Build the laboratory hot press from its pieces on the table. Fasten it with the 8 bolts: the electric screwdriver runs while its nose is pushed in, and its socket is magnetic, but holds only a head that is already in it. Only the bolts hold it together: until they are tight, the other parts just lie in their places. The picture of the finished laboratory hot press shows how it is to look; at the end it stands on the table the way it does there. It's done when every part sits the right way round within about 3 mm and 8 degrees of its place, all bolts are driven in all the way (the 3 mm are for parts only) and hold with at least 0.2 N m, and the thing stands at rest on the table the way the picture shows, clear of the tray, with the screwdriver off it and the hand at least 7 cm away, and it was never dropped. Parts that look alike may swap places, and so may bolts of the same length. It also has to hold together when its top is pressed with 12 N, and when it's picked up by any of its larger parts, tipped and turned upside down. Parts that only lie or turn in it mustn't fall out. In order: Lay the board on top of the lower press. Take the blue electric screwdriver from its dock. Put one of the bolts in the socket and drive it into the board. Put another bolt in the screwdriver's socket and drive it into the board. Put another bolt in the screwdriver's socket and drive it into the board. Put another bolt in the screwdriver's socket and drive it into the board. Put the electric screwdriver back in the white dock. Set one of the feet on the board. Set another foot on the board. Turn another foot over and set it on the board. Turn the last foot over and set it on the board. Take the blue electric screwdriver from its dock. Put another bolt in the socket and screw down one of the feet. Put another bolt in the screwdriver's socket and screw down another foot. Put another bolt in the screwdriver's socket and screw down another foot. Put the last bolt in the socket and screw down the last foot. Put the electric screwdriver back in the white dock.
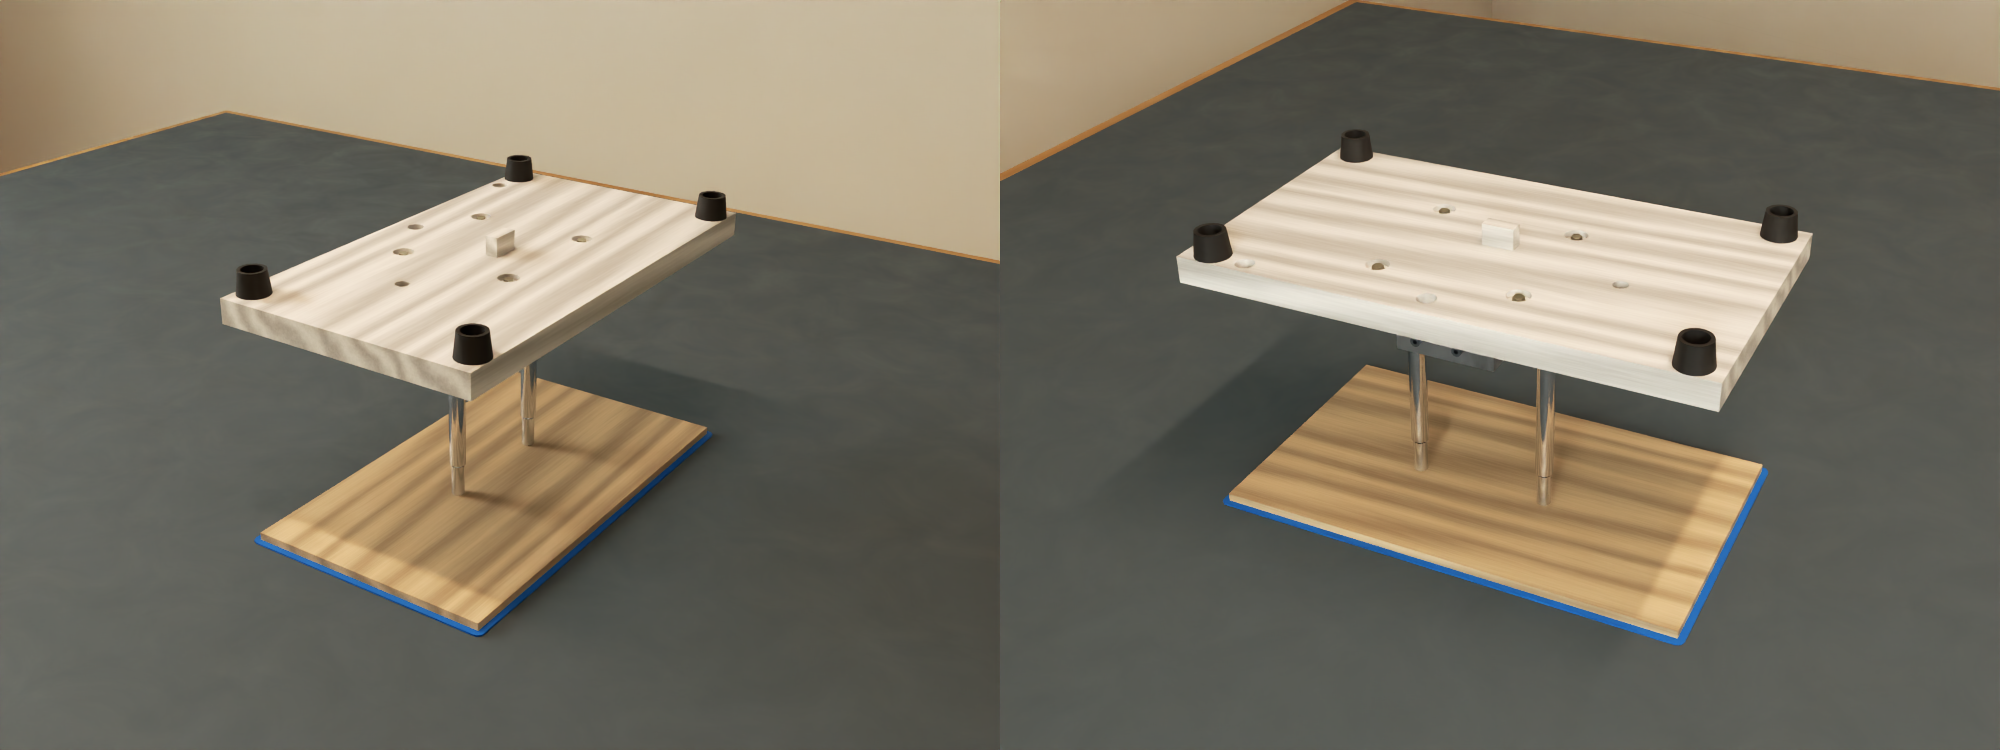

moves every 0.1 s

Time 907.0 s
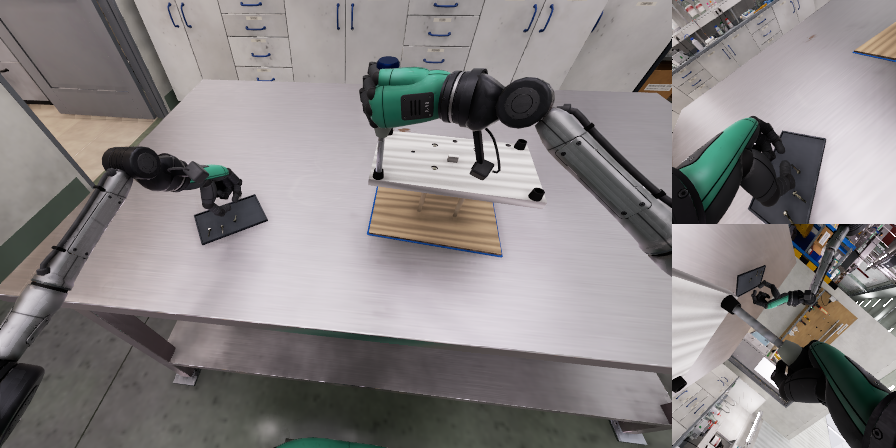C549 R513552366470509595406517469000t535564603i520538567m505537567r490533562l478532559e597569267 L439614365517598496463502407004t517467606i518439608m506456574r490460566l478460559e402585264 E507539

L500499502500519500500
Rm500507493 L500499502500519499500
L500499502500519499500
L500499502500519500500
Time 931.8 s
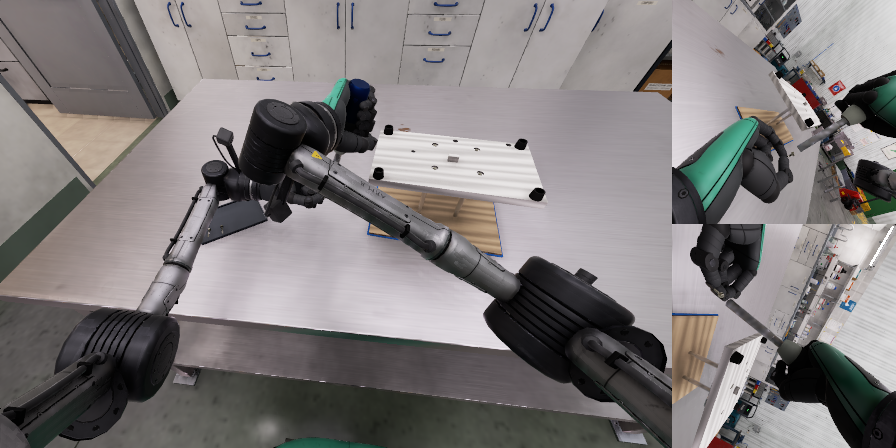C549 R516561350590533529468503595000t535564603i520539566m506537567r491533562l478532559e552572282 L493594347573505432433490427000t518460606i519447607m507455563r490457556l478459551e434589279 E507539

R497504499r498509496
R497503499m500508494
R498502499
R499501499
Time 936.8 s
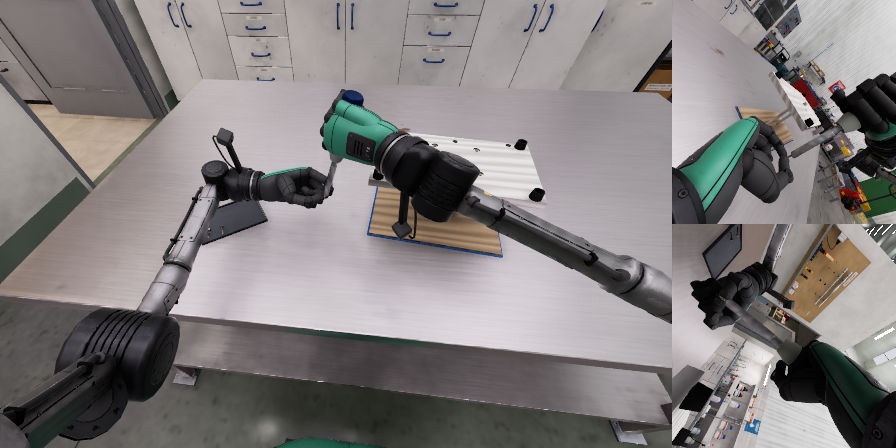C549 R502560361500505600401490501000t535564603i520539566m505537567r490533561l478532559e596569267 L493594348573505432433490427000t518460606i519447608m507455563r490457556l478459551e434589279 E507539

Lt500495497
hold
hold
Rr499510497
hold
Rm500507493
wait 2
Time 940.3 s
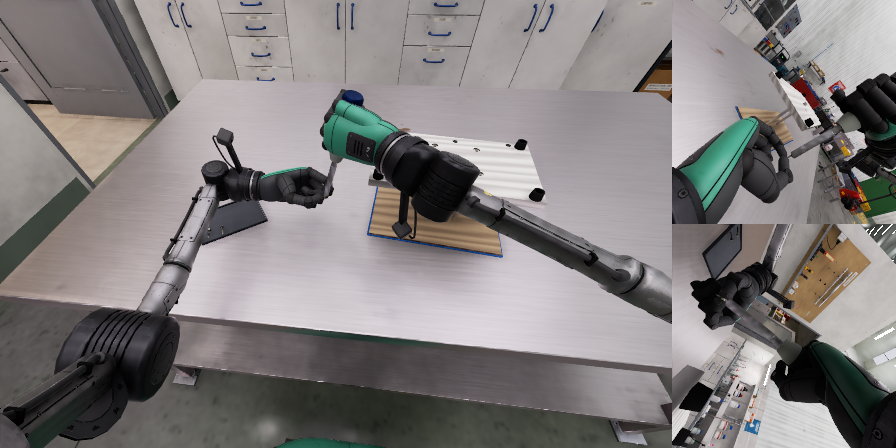C549 R502560361500505600401490501000t535564603i520539566m506537567r491533562l478532559e596569267 L493594348573505432433490427000t518460606i519447608m507455563r490457556l478459551e434589279 E507539

hold
Lt500502500i500498500
Lt500503500i500497500
R500499500499500500500 Lt500505500i499495500m500500501r500500501
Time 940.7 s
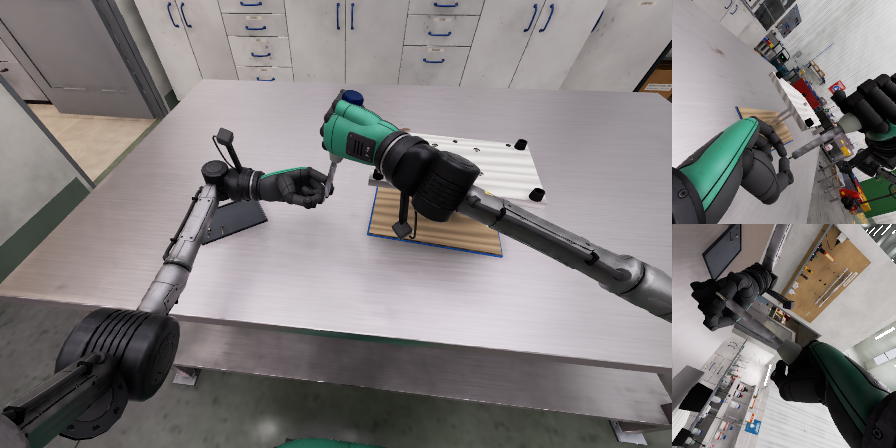C549 R502560361500506600401490501000t535564603i520539566m506537567r491533562l478532559e596569267 L493594348573505432433490427000t518462606i519445608m507455563r490457556l478459551e434589279 E507539

Lt500505501i499495500m500501505r500502503l501502503
Li499496500m500501506r500502506l500502505
Lm499500506r500501504
Lm499500506
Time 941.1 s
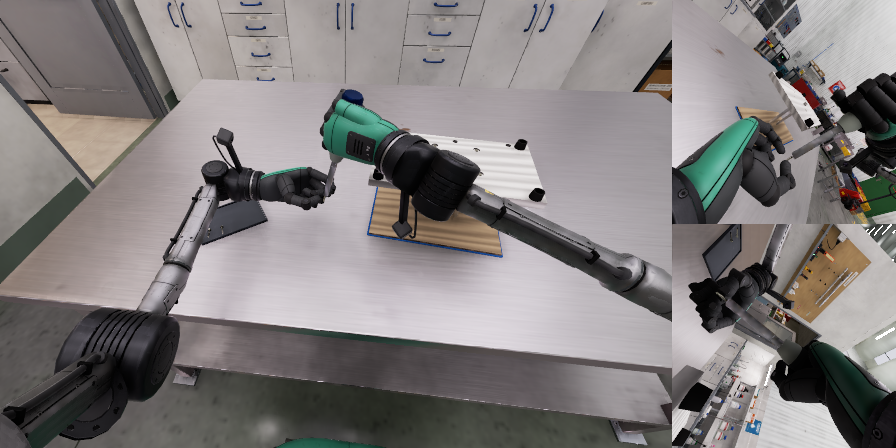C549 R502560361500506600401490501000t535564603i520539566m506537567r491533562l478532559e596568267 L493594348573505432433490427004t518467606i518439608m507456569r490459561l478461555e434589279 E507539

R501491502498501498500m499508494l500510489 Lm500500505r500500502l500500502
R503480505495502497500
R504474511491505496500 Lm500500502r500500502
R504477517488508494500e495456524 L499500500r500500502l501500502
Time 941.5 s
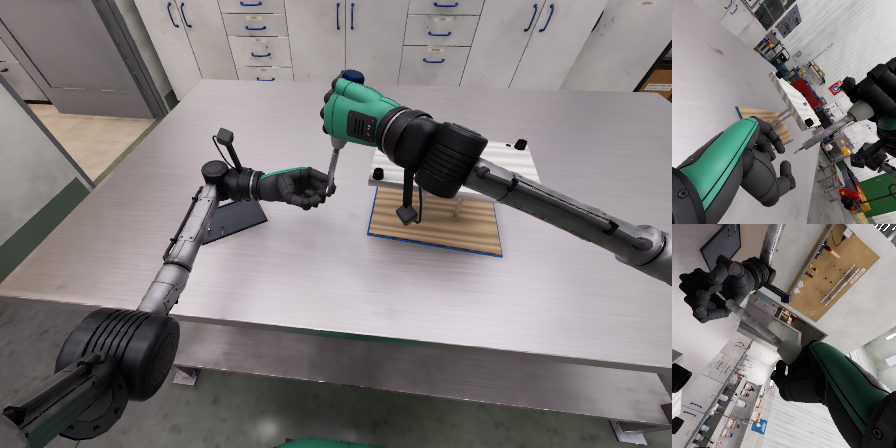C549 R503555363503510599400493503000t535564603i520539566m505537567r491533562l478532559e597559272 L493594348573505432433490427004t518467607i518439608m507456573r490459563l478461557e434589279 E507539

R505480521486510494500 L492500506501500501500r500500502
R507482523485511494500 L482500515502501502500r500500502
R508486522484511495500 L478500517505502505500l500500501
R509489522485511495500 L478500513509505509500
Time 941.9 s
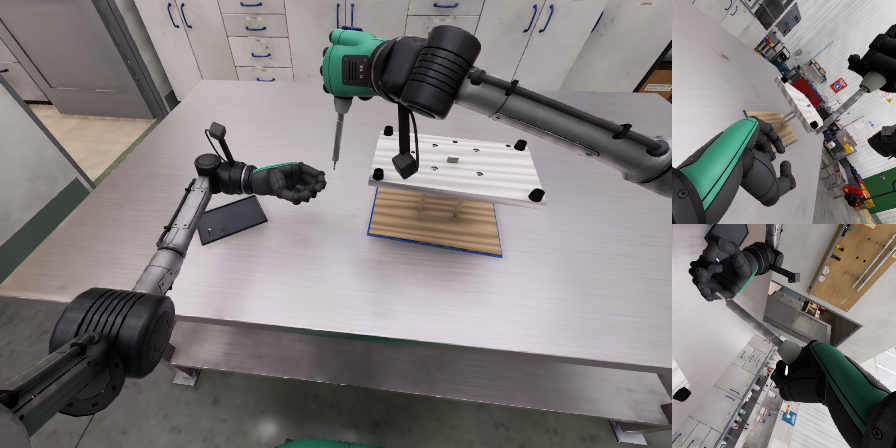C549 R507547374521531593402505521000t535564603i520539566m505537567r491533562l478532559e591544282 L487594353572510431432490427004t518467607i518439608m506457574r490459566l479461559e433583285 E507539

R511493523485510496500 L477502508512506512500
R513494525485509496500m500508493 L475503506514506513500
R517496530486507496500r499509496 L474506503514506512500
R520497536488504497500 L473506501514506512500
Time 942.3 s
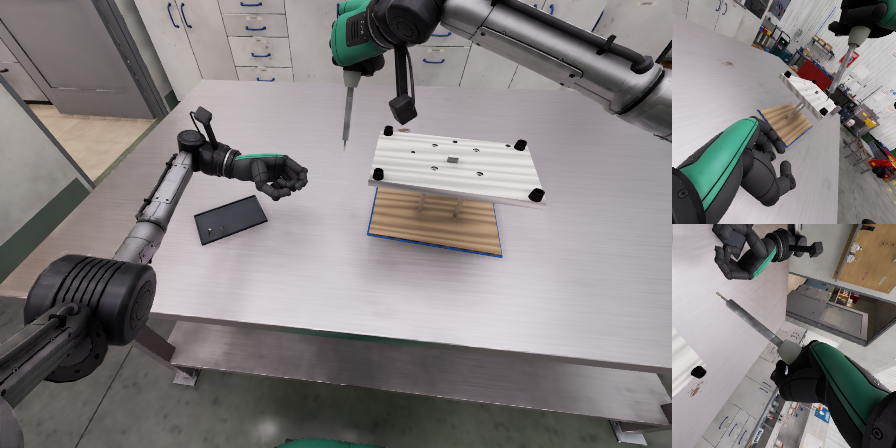C549 R513546385536548580407517531000t535564603i520539566m505537567r491533561l478532559e581535287 L476597355562535430427491432004t518467607i518439608m506457574r490459566l479461560e428576290 E507539

R520496536494497498500 L473507500515506511500
R516494532502489500500 L474506501515506511500
R513492525508485501500 L475506500515507511500
R510491518510484502500m500508494l499510489 L475506499515507510500
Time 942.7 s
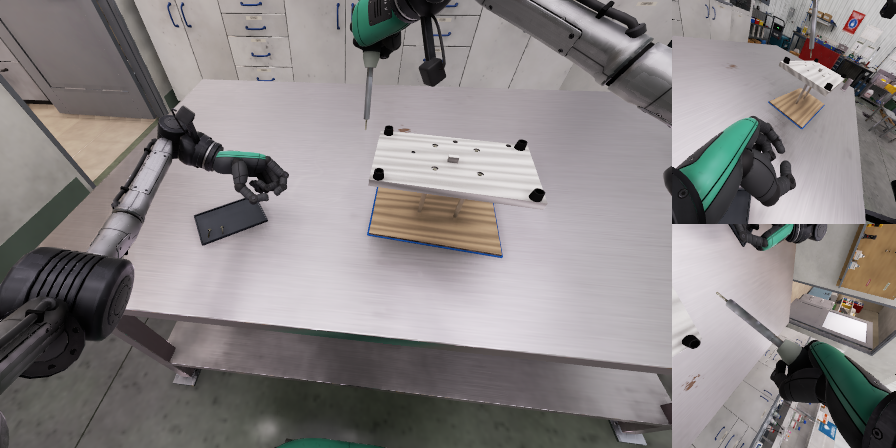C549 R520544398527548584404520520000t535564603i520539566m505537566r491533561l478532559e577534289 L465601356548558435423493437004t518467607i518439608m506457574r490459566l479461560e423573290 E507539

R507490511511485502500 L475507498515506509500
R504491507512485502500r498509497 L475507499515506509500
R503492503512485501500 L475507499516506509500
R503492501512485501500e509511496 L474508499516506509500
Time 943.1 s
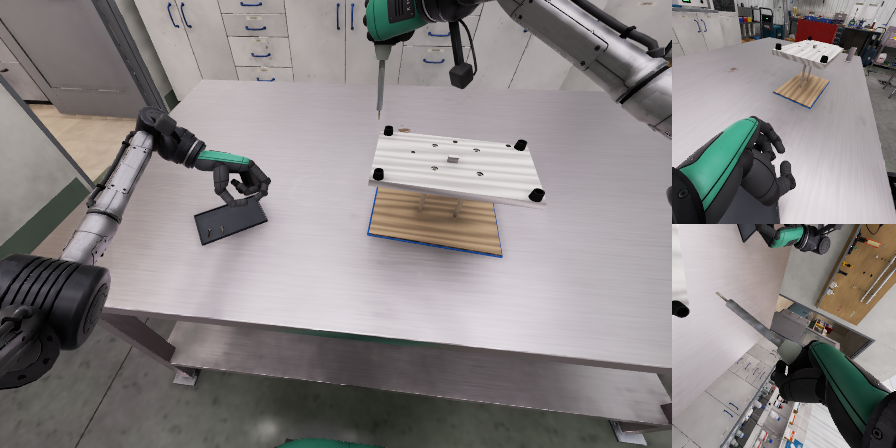C549 R521540403506533594401516501000t535564603i520539566m505537567r490533561l478532559e580538287 L453605356534578447418496443004t518467607i518439608m506457574r490459566l479461560e416574287 E507539

R503492500511486501500 L474508498516506508500
R504493499511486502500 L474508498516506508500e480502487
R503497498511487501500r499510497 L472509498516506507500
R504502499509489501500 L469511498516506506500
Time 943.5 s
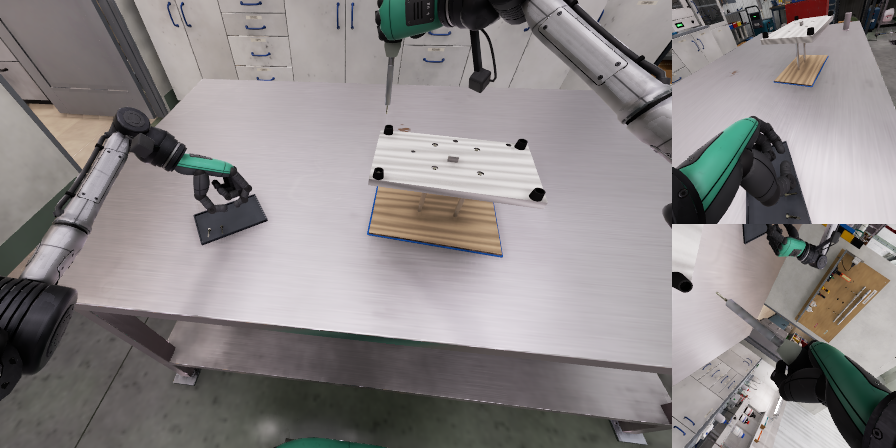C549 R522537402487517598402515484000t535564603i520539566m505537567r490533561l478532559e582544286 L441609356520591465413499450004t518467607i518439608m506457574r490459566l479461560e408575281 E507539

R502507499506492500500 L475511498515506506500
R500511499503495500500 L484508499513505505500
R500513499 L492507498510504503500
R501510500i501507490 L497507498506502502500
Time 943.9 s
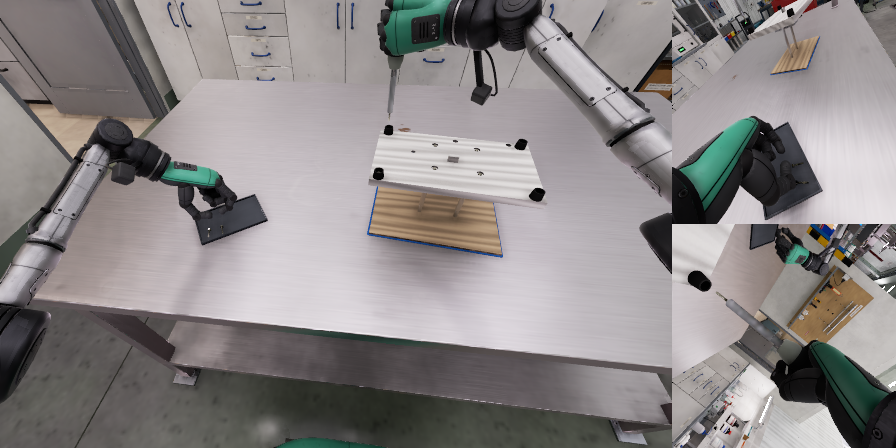C549 R522542402479511597404516477000t535564603i520539566m505537567r491533561l478532559e581550285 L433614356511598482410502457004t518467607i518439608m506457574r490459566l479461560e403577275 E507539

R500505499 L500505499503501501500
R500501499500500499500
hold
hold
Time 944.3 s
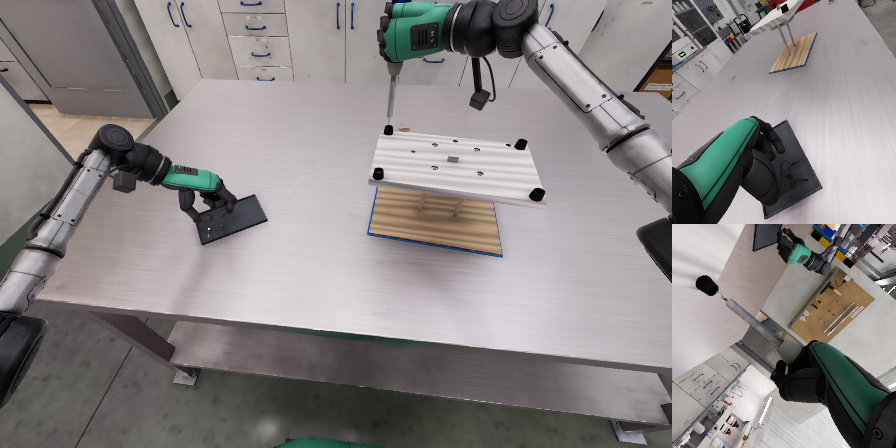C549 R522543402479511597404516477000t535564603i520539566m505537567r491533561l478532559e581550285 L433615356510598484409503458004t518467607i518439608m506457574r490459566l479461560e403577274 E507539

hold
hold
hold
Ri500507490
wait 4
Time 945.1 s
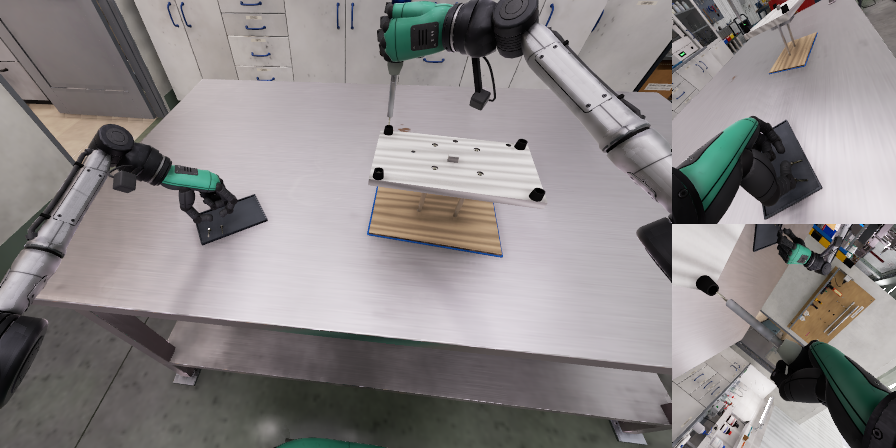C549 R523543402479511597404517477000t535564603i520539566m505537567r491533561l478532559e581550285 L433615356510598484409503458004t518467607i518439608m506457574r490459566l479461560e403577274 E507539

hold
hold
Ri500507489
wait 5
Rl500509488
hold
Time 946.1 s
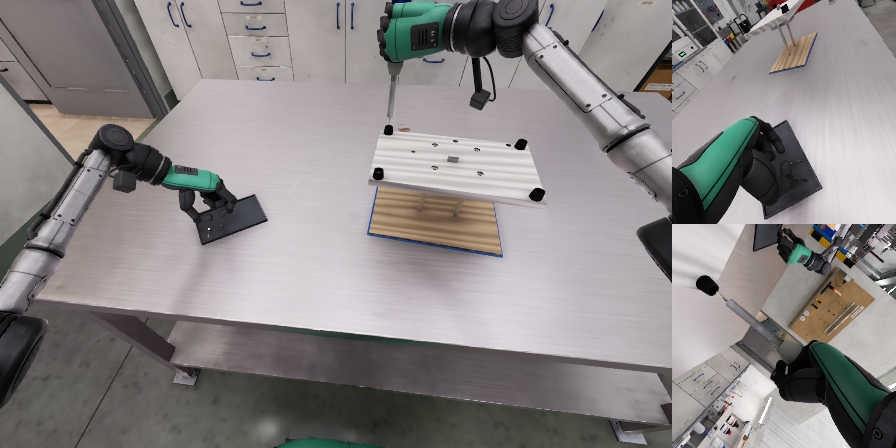C549 R523543402479511597404517477000t535564603i520539566m505537567r491533561l478532559e581550285 L433615356510598484409503458004t518467607i518439608m506457574r490459566l479461560e403577274 E507539

hold
hold
hold
hold
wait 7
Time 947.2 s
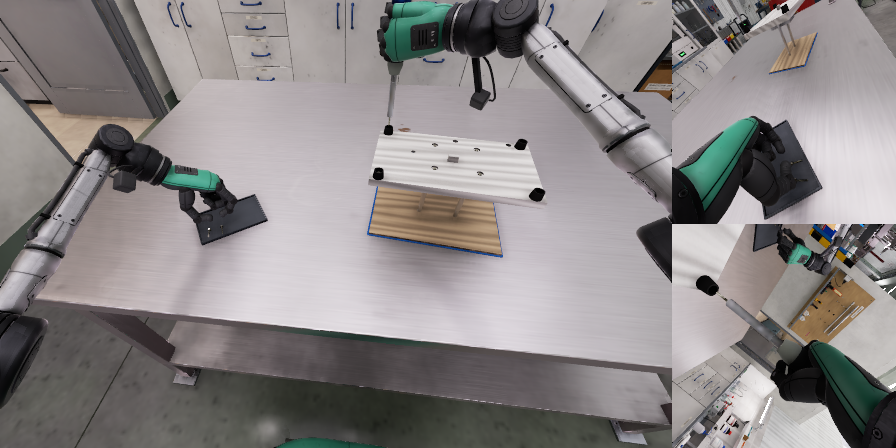C549 R523543402479511597404517477000t535564603i520539566m505537567r491533561l478532559e581550285 L433615356510598484409503458004t518467607i518439608m506457574r490459566l479461560e403577274 E507539

hold
hold
hold
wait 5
R500500500i501507489
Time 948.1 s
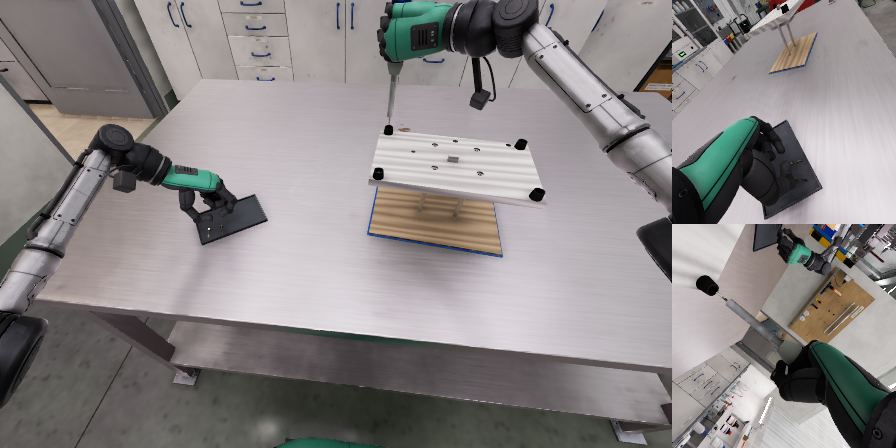C549 R523543402479511597404517477000t535564603i520539566m505537567r491533561l478532559e581550285 L433615356510598484409503458004t518467607i518439608m506457574r490459566l479461560e403577274 E507539

R500502500
R500504499l500510489
R500504499
R501504500
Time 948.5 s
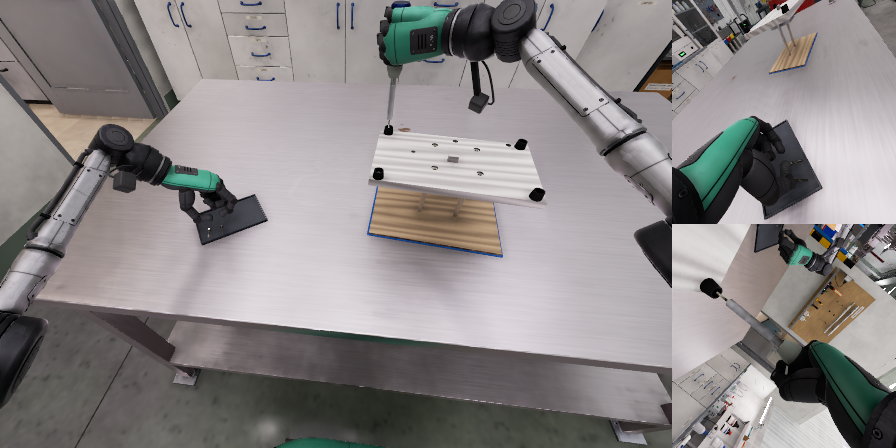C549 R523545402479511597404517477000t535564603i520539566m505537567r491533561l478532559e581551285 L433615356510598484409503458004t518467607i518439608m506457574r490459566l479461560e403577274 E507539

R500504500
R500503499i500507489
R500501499
hold
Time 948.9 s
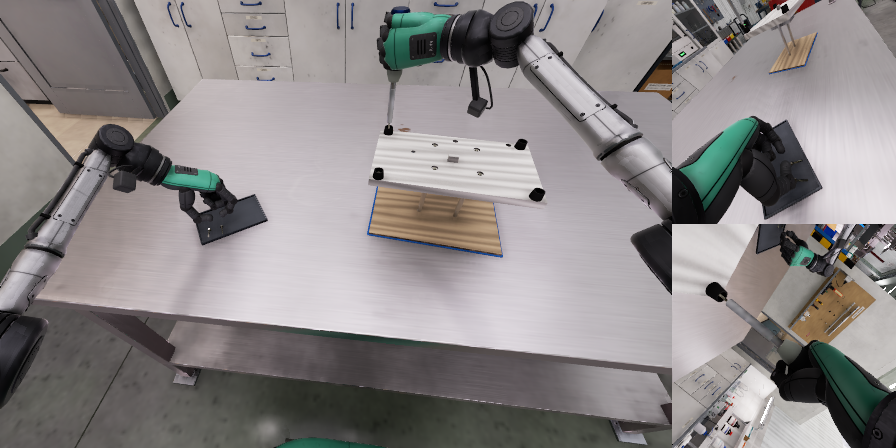C549 R523547402479511597404517477000t535564603i520539566m505537567r491533561l478532559e581552285 L433615356510598484409503458004t518467607i518439608m506457574r490459566l479461560e403577274 E507539

R500500500
hold
R500500499
R500500499
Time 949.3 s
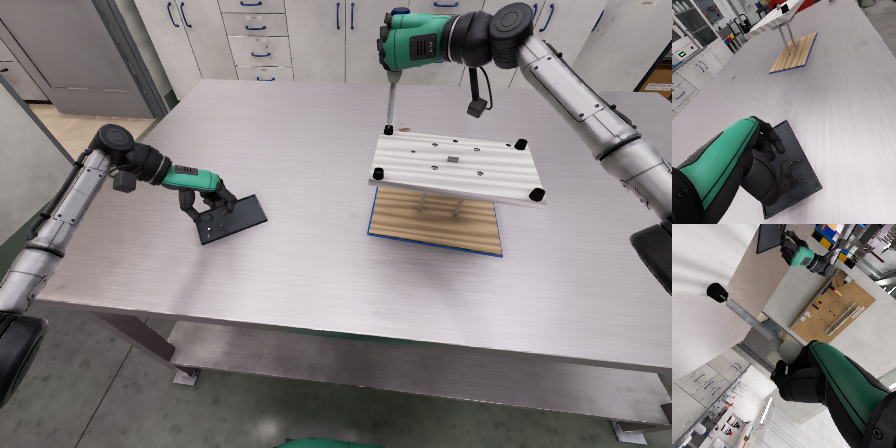C549 R523547403479511597404517477000t535564603i520539566m505537567r491533561l478532559e581552285 L433615356510598484409503458004t518467607i518439608m506457574r490459566l479461560e403577274 E507539

R500500499l499509489
R500500499
hold
R500500499
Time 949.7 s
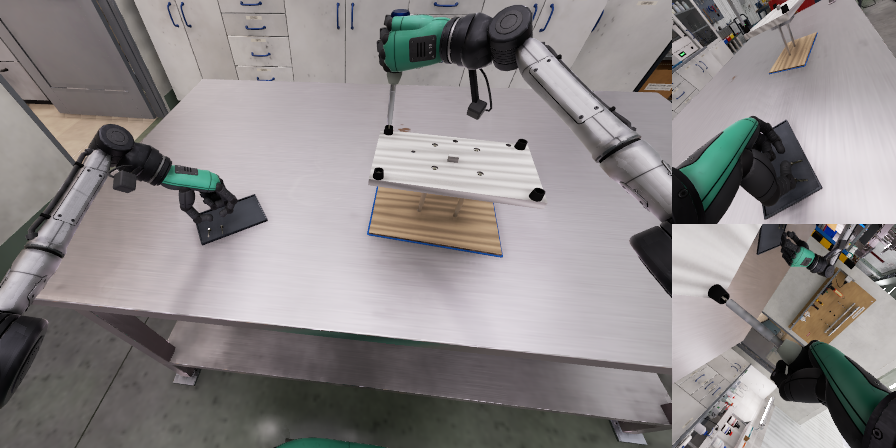C549 R523547402479511597404517477000t535564603i520539566m505537567r491533561l478532559e581553285 L433615356510598484409503458004t518467607i518439608m506457574r490459566l479461560e403577274 E507539

R500501500
R500501500
R499501500
R498501500
